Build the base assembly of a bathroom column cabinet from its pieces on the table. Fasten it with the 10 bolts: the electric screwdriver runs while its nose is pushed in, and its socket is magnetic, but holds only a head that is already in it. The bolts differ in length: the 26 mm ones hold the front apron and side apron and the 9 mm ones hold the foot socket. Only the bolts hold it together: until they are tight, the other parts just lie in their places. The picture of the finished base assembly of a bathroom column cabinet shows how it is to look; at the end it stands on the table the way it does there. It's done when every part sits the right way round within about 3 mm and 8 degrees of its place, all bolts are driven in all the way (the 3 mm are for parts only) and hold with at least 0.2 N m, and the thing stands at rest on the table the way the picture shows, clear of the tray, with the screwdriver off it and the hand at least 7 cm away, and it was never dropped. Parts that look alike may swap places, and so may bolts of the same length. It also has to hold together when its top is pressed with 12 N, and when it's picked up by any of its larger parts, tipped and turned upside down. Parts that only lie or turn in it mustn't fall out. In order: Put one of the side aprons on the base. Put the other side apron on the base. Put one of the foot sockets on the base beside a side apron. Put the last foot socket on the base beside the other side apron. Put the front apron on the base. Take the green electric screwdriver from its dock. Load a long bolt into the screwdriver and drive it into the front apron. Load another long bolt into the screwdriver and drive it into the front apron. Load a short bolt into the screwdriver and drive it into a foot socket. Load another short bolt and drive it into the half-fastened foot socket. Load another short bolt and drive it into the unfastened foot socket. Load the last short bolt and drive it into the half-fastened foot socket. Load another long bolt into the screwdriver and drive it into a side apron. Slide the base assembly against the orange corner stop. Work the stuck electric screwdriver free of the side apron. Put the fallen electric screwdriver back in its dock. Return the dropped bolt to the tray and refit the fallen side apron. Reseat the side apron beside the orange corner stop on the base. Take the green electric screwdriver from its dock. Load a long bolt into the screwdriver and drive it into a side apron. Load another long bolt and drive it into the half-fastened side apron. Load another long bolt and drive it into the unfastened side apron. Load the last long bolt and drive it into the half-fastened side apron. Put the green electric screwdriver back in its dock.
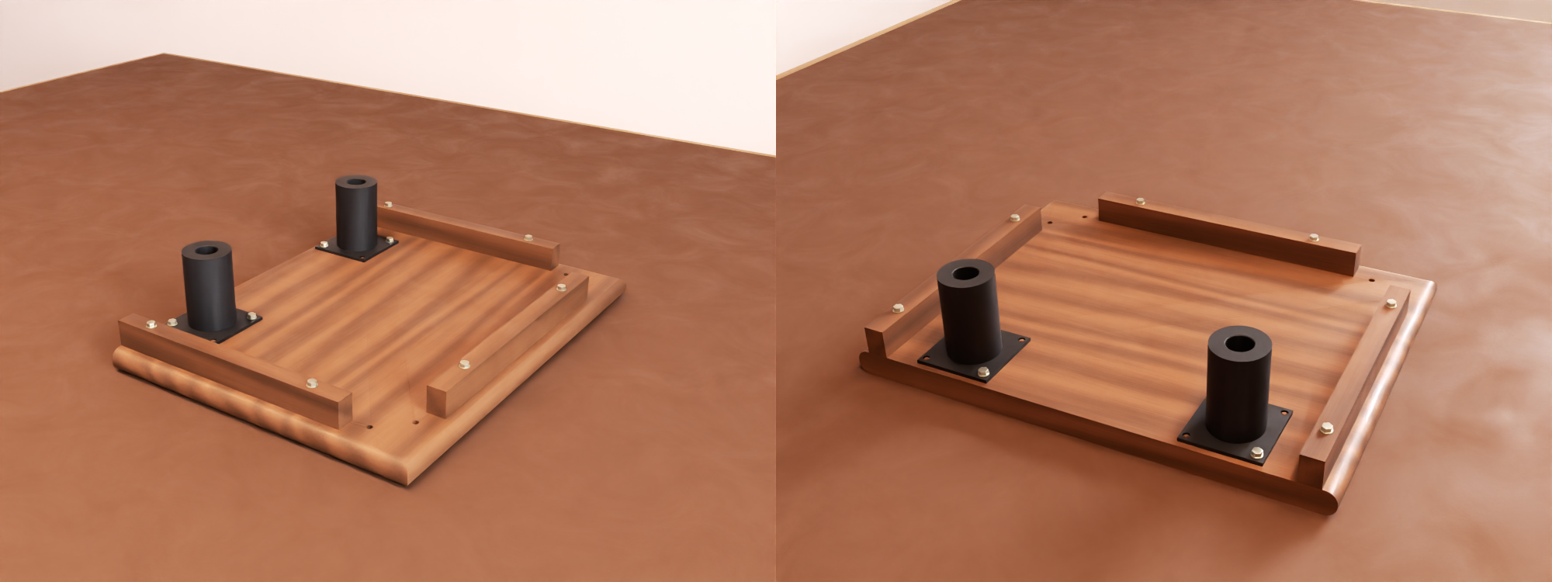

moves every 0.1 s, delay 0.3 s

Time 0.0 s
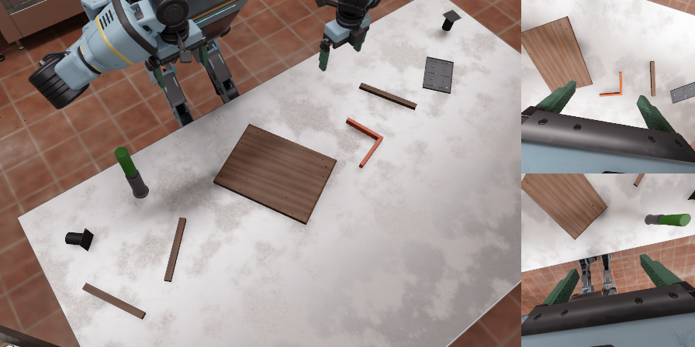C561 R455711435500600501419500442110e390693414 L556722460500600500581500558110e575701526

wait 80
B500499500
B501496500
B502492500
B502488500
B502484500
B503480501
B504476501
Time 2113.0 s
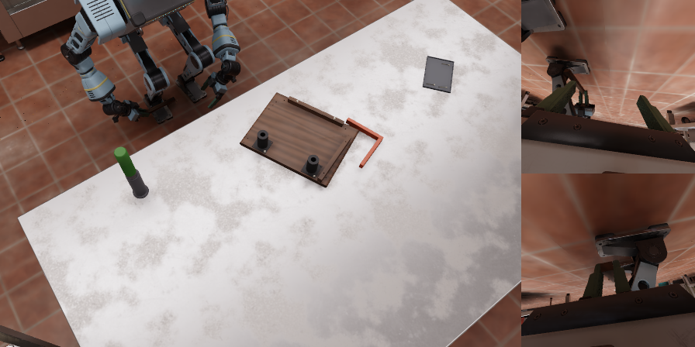C561 R358964593553574541439500579019e306854595 L436938596440577477536500407110e450866678

R502501502
R503500502
R503499502
R503499503
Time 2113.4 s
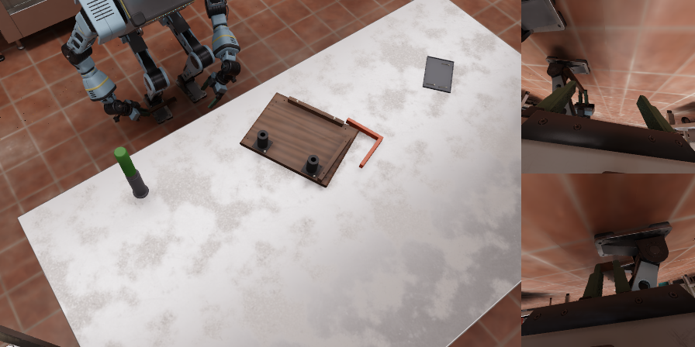C561 R359965594553574541439500579019e306854595 L436938596440577477536500407110e450866678

R503499503
R503500502
R502500502
R502500502
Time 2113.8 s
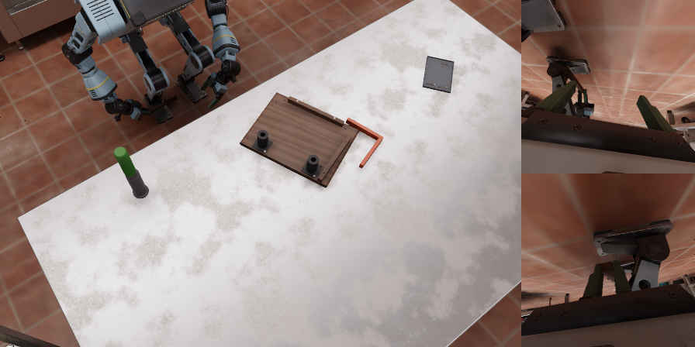C561 R361964595553574541439500579019e307854596 L436938596440577477536500407110e450866678

R502500502
R502500502
R503500502
R503500502
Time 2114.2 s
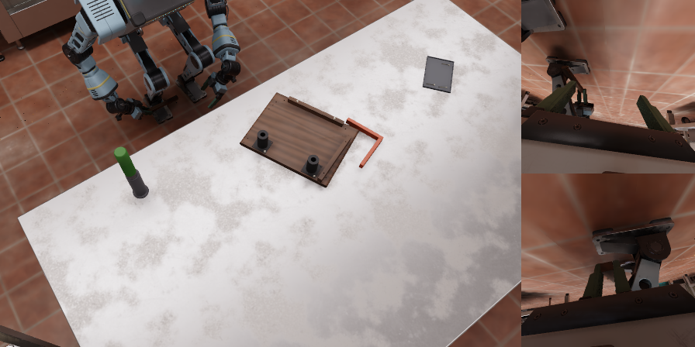C561 R362964596553574541439500579019e307854596 L436938596440577477536500407110e450866678

R503499502
R503499502
R503500502
R503500502
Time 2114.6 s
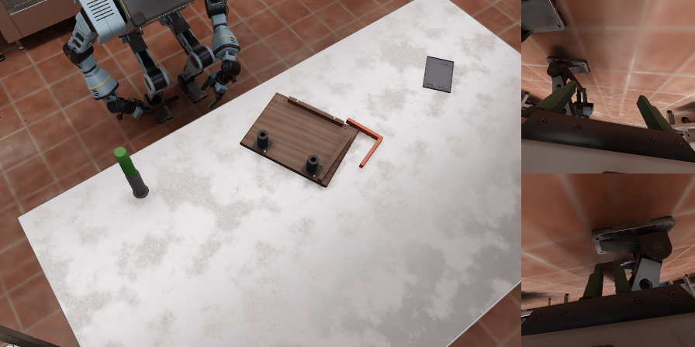C561 R363964597553574541439500579019e307854597 L436938596440577477536500407110e450866678

R503500502
R503500502
R503500502
R503500502
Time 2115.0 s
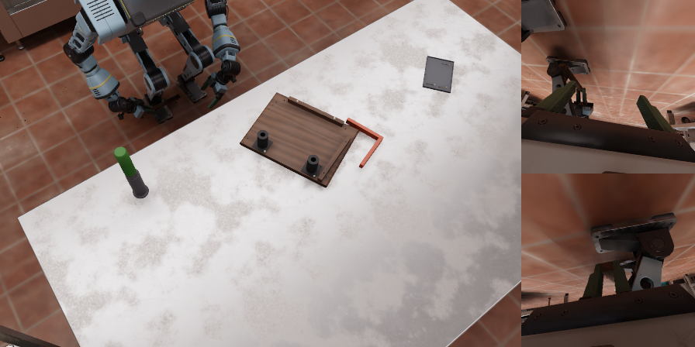C561 R364964598553574541439500579019e308854597 L436938596440577477536500407110e450866678

R503500502
hold
R501499501
hold
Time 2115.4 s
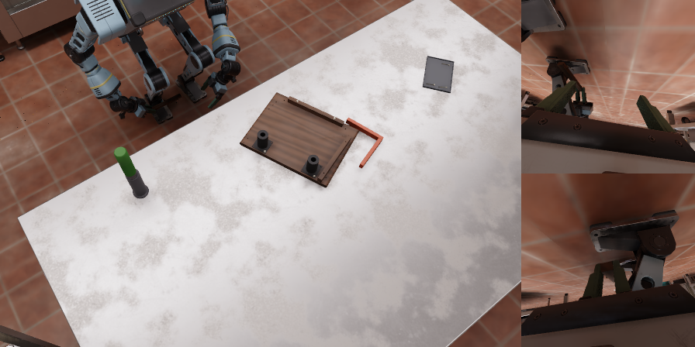C561 R366964599553574541439500579019e308855598 L436938596440577477536500407110e450866678

R500500500
hold
hold
hold
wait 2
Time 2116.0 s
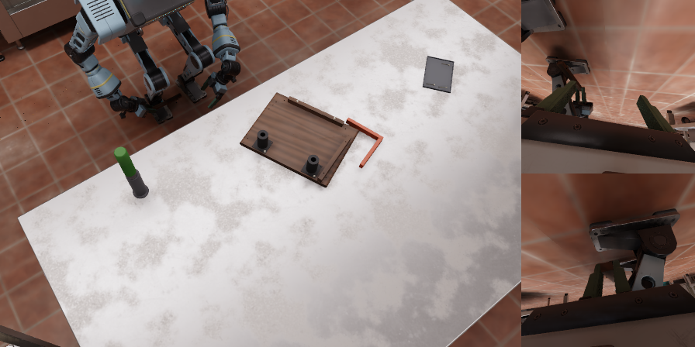C561 R366964599553574541439500579019e308855598 L436938596440577477536500407110e450866678

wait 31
R500500500499500501500
hold
R500500500
hold
hold
hold
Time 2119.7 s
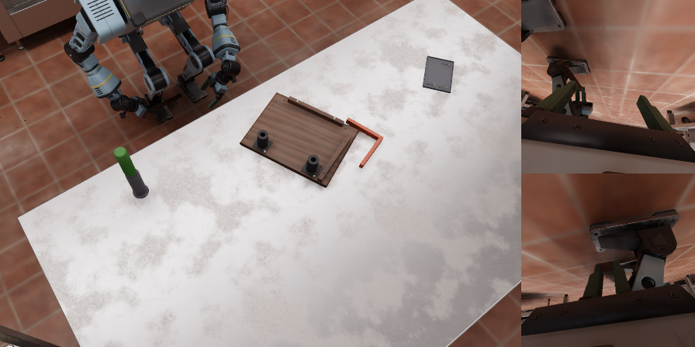C561 R366964599552575540439500579019e308854598 L436938596440577477536500407110e450866678

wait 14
R501500499
R503500497500501500500
R504500495
R505500495500501501500
R505500495500501501500e503501502
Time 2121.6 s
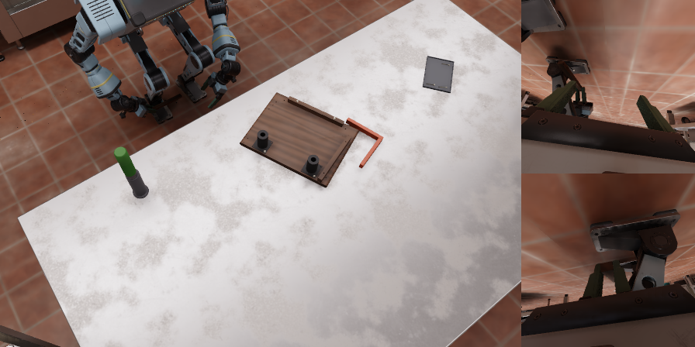C561 R367964599552575540440500580019e308855598 L436938596440577477536500407110e450866678

R504500495499501500500
R504500495
R505500496500502500500
R505501496
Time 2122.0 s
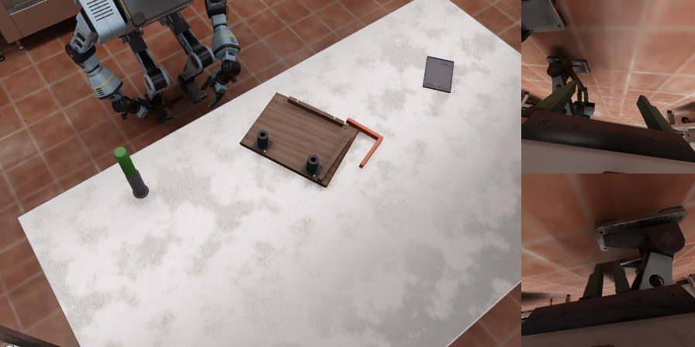C561 R368964596553576539441500580019e309855598 L436938596440577477536500407110e450866678

R504500496
R504500496500501501500
R505500496
R505501495500501500500
